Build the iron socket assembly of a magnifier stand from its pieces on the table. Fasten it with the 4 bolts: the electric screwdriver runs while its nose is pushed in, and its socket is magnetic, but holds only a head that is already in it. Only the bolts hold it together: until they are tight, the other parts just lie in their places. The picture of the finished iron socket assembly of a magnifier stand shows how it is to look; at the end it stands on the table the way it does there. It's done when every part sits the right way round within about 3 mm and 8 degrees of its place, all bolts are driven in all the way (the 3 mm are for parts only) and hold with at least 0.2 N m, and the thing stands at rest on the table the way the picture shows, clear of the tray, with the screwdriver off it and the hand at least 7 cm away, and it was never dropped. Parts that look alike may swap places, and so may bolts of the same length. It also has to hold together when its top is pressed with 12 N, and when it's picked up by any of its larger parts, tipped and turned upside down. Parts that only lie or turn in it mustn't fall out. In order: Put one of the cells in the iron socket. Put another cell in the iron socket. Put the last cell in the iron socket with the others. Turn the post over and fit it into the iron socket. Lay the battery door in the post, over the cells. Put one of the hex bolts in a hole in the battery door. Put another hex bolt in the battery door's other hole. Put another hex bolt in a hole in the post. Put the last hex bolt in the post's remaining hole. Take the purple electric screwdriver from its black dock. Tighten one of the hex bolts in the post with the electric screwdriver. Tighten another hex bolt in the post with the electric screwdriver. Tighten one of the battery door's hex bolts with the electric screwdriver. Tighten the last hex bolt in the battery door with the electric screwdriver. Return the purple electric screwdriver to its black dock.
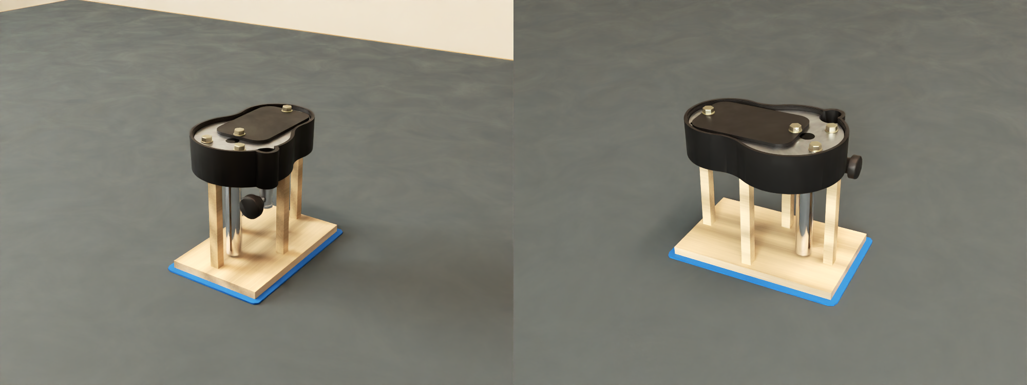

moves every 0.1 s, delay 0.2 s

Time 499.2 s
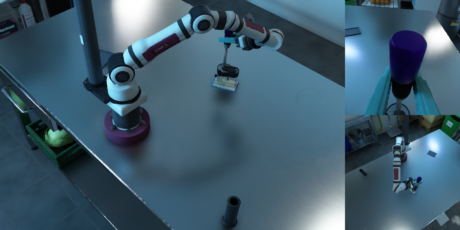C547 R553723562442546568576500565029

R500502499
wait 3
R500503499
R500504499
R500505499
hold
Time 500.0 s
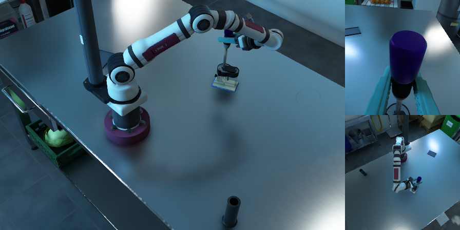C547 R552723562443546568576500565029

R500504499
R500505499
hold
hold
R500505499
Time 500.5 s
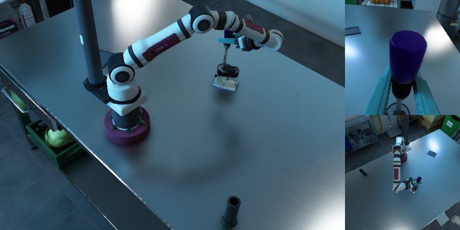C547 R553724562442546568576500565029

hold
R500506499
hold
hold
R500505499
hold
hold
R500506499
hold
hold
R500505499
hold
hold
R500506499
hold
hold
R500505499
hold
hold
R500506499
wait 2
R500505499
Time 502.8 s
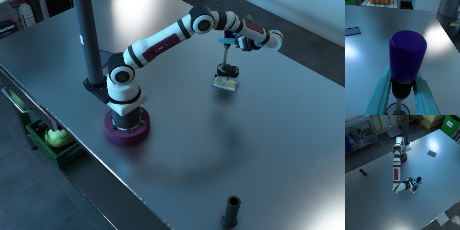C547 R553724562442545568576500565029

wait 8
R499502499
R499497500
R500496500
hold
hold
hold
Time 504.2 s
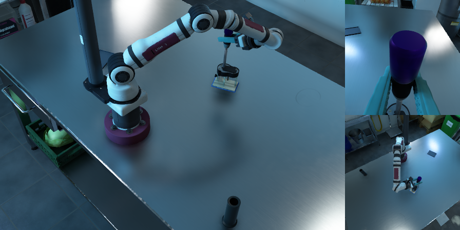C547 R552723562443547567576500565029

hold
hold
hold
R501501501
hold
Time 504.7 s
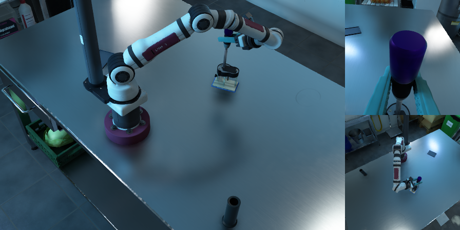C547 R552723562443547567576500565029

R500501501
hold
R499501500
R498501500
R498501499
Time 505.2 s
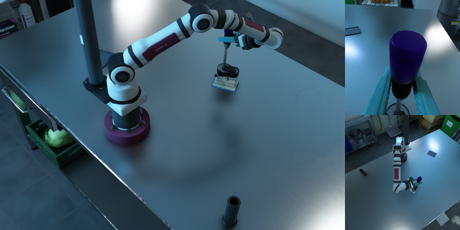C547 R552723562443547567576500565029

hold
R499501498
hold
R500502498
R500502498
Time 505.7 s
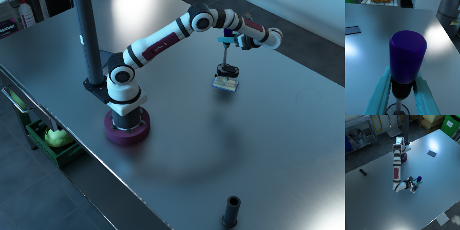C547 R552723562443547568576499565029

R501501498
R501501498
R502502498
R502502499
hold
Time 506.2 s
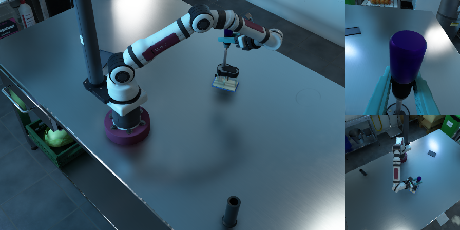C547 R552723561443546568576499565029

R501502500
R501502501
R501502501
R500502501
hold
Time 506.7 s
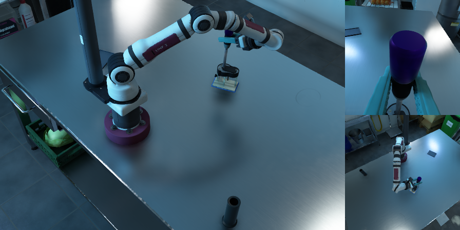C547 R553723562442546568576501565029

R499501499
hold
hold
hold
hold
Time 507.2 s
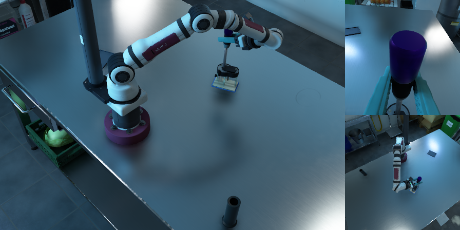C547 R552723562443546568576500565029

hold
R500502499
R500503499
R500504499
R500504499
R500504499
R500505499
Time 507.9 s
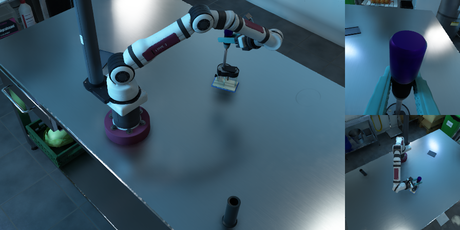C547 R552724562443546568576500565029

hold
hold
R500505499
hold
hold
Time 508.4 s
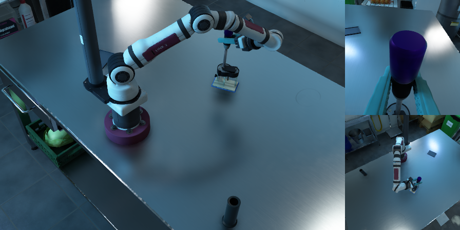C547 R552724562443546568576500565029

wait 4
R500506499
hold
hold
R499505500
hold
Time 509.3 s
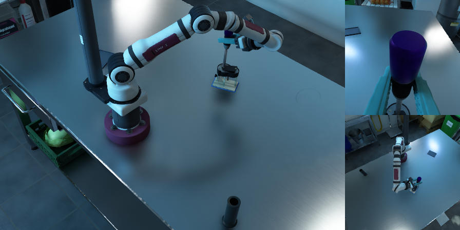C547 R553724562442545568576500565029

R500505499
R500505499
hold
hold
R500506499
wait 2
R500505499
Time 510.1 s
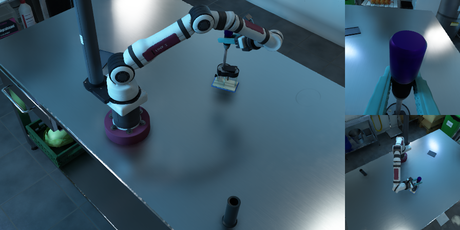C547 R552724562442546568576500565029

hold
hold
hold
hold
R500506499
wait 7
R499503500
R499499500
R500496499
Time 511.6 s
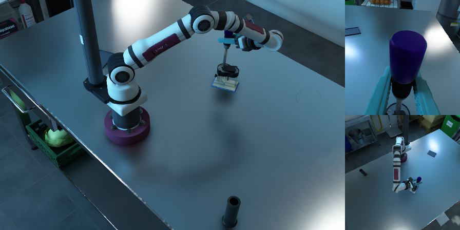C547 R553724562442545568576500565029

R500497499
hold
hold
hold
hold
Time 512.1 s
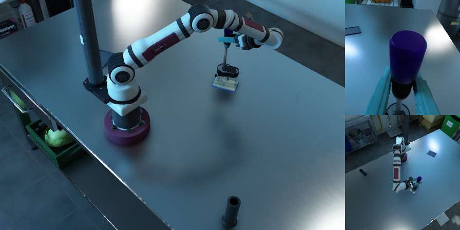C547 R552723562443547567576500565029

R501500500
R501501501
R501502501
R500502501
R500502501
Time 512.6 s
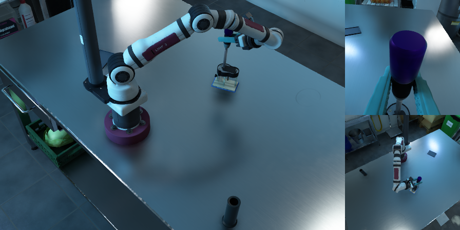C547 R552723562442547567576500565029

R499501501
R498501500
R498502499
hold
R499501498
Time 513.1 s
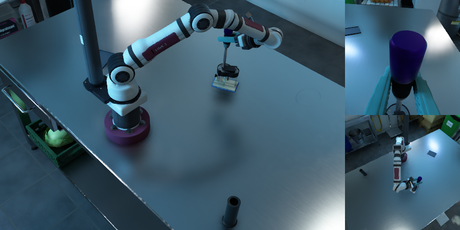C547 R552723562443547567576500565029

R499501498
R500502497
hold
R501502498
R501501498
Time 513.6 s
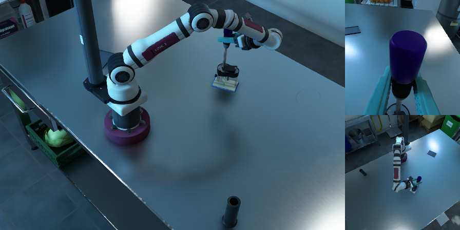C547 R552723562443546568576499565029

R502502498
hold
R502503499
R502502500
R501502501
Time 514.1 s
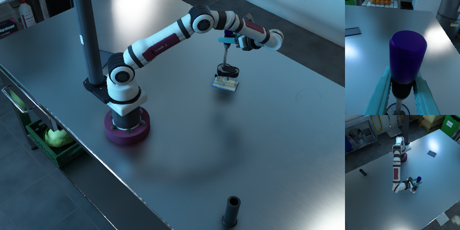C547 R553723561442545568576500565029

R501502501
R501502501
R500502500
R499502499
hold
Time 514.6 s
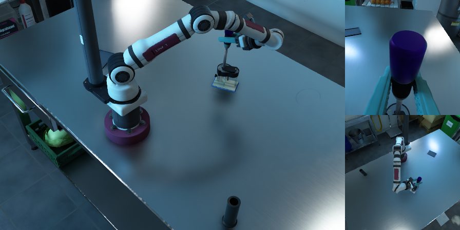C547 R553723562442546567576501565029

hold
R500502499
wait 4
R500504499
R500505499
hold
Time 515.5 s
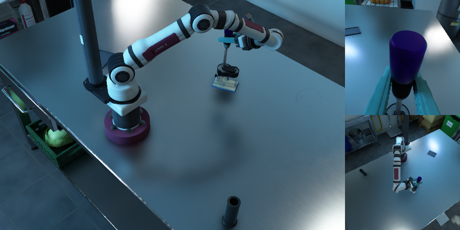C547 R552723562443546568576500565029

R500504499
R500505499
hold
R500505499
hold
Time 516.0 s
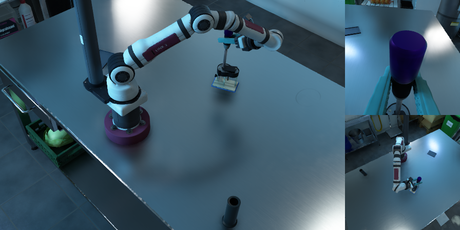C547 R552724562443546568576500565029

R500506499
hold
hold
hold
hold
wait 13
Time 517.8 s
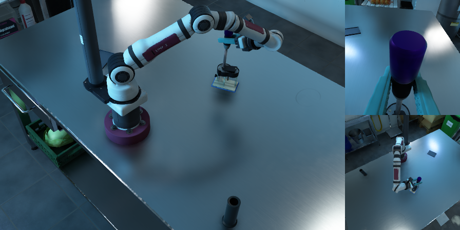C547 R553724562442546568576500565029

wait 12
R499505499
R499502500
R500498500
R500496499
R500498499
hold
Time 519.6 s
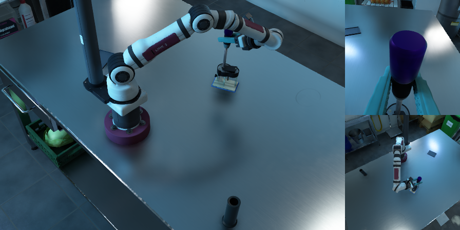C547 R552723562443546568576500565029

hold
hold
hold
R500500500
R501501501
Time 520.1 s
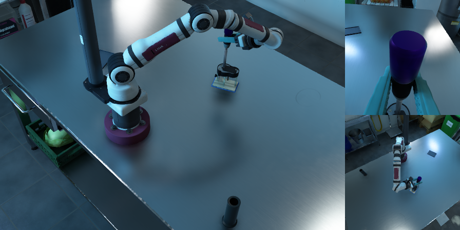C547 R552723562443547567576500565029

R501502502
R500503502
R499502501
hold
R498501500
